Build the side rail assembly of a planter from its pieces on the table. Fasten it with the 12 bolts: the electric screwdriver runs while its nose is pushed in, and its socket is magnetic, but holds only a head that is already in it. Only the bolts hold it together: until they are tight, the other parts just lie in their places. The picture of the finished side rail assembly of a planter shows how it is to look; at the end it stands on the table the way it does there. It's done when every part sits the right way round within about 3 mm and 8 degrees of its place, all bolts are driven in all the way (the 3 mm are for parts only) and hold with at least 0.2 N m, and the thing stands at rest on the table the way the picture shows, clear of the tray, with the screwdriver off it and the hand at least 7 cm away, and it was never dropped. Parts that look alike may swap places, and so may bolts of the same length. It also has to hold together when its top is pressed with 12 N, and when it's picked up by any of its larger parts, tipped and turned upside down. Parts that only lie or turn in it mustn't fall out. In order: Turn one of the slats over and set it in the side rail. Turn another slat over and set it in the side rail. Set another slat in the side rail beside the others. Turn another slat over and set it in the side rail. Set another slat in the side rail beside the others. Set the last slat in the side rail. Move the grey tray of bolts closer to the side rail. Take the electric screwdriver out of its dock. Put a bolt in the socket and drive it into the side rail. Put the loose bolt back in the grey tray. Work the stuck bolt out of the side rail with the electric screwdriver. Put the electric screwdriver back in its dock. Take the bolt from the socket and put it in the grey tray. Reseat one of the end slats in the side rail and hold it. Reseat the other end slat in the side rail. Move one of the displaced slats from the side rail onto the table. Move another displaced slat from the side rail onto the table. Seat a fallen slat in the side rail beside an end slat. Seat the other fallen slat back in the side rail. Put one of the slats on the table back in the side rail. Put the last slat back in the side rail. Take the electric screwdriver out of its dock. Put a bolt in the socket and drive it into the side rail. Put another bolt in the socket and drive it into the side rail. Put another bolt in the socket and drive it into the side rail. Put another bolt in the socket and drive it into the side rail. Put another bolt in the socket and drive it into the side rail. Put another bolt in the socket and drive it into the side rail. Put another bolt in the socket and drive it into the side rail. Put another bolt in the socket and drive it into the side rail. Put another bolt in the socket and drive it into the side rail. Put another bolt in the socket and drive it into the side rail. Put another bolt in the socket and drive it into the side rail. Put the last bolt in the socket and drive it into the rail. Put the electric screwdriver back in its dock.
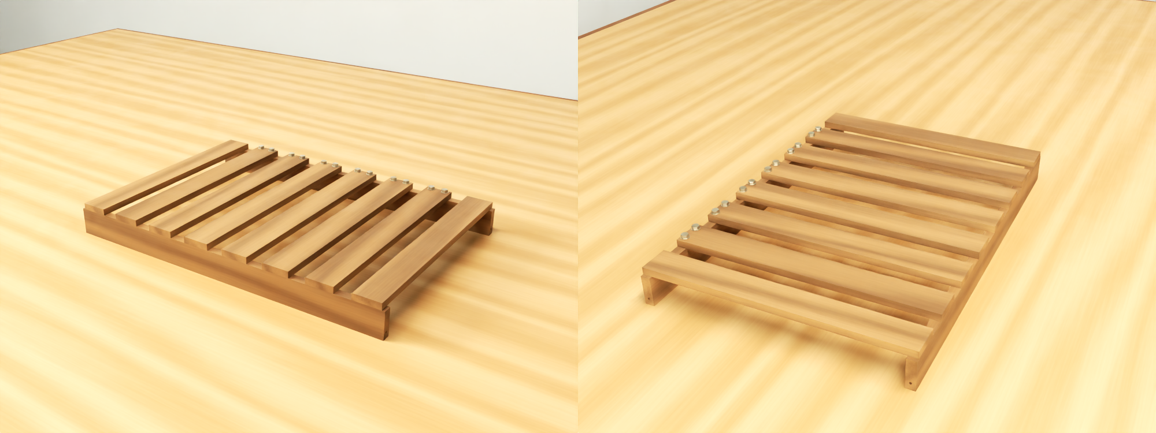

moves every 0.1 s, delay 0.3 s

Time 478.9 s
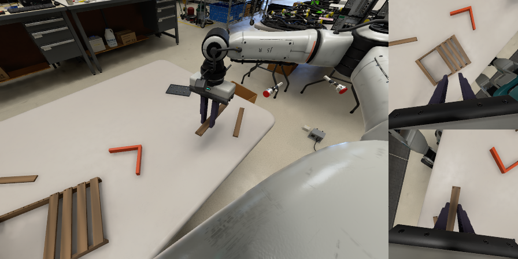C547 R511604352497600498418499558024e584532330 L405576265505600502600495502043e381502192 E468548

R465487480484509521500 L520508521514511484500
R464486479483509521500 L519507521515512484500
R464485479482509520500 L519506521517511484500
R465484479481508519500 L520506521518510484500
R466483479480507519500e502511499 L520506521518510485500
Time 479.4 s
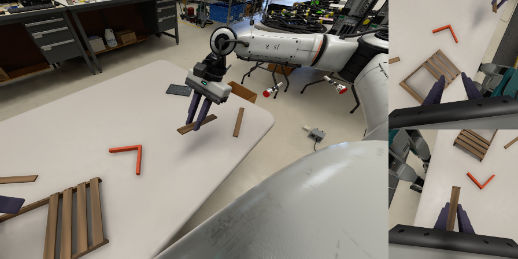C547 R496599343466591477429491570024e588536329 L414580274530594518595473482052e377512189 E468548

R466483479479507519500 L520505522518509485500e496519501
R467481480479506519500e498517499 L520504521519508486500
R467480480479505518500 L518504520521508487500
R467482480479504518500 L518507519521507487500
R467481481479504518500 L517505521521506487500
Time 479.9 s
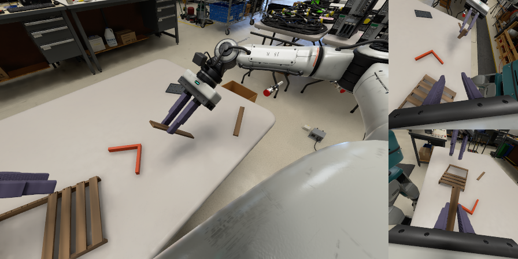C549 R477591329433560457444496583024e590542325 L425584285561571535577458452052e374525187 E468548

R470484482479503516500 L517504520521505487500
R473487484482502514500 L517503519522504487500
R476490484487501511500 L517503519522503488500
R479494486492500506500 L516503518521502489500
R483497489496500503500 L516502517518501490500e507532517
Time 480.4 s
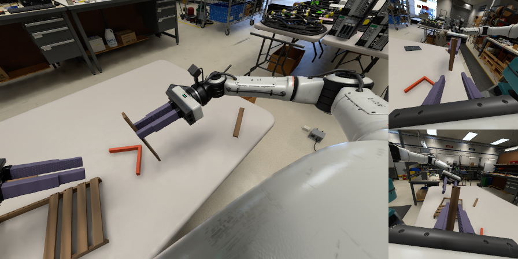C547 R458580319417516447448513585024e583556328 L435585297579537548560464428052e374539192 E468548

R488498493e492502502 L517501515513500493500
R494499496 L517501512508500496500
R498500498 L515500510504500498500
L513501508
R500500500 L509500506
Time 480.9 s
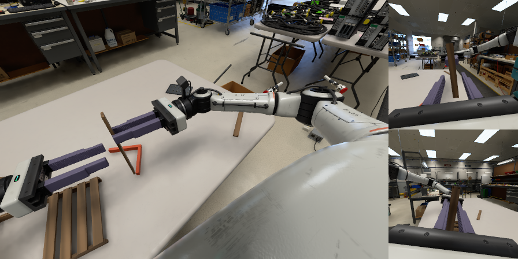C547 R447577313416498446447519583024e576564328 L444586307585503552552481417052e377557202 E468548

L506499503500500500460
L502499501501500500460
L501500501500500500460
hold
L500500500500500500465
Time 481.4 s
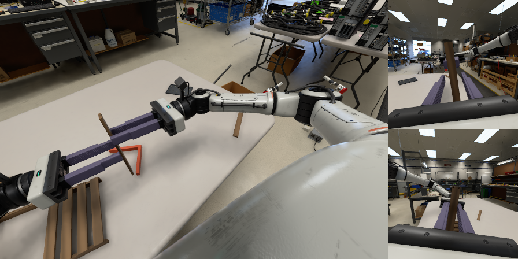C548 R447577312416498446447519583024e575564328 L450587311585500552551483416052e378561206 E468548

hold
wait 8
E502500
E517500
E544500
E578500
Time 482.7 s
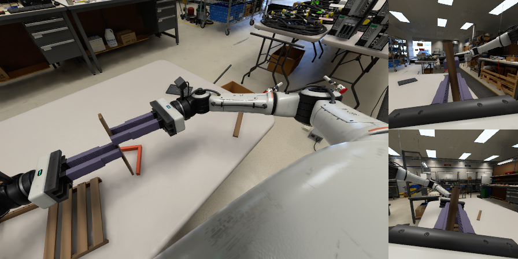C547 R447577312416499446447519583024e575564328 L450587311585500552551483416024e379561206 E468548

E608500
E629500
E636500
E630500
E610500
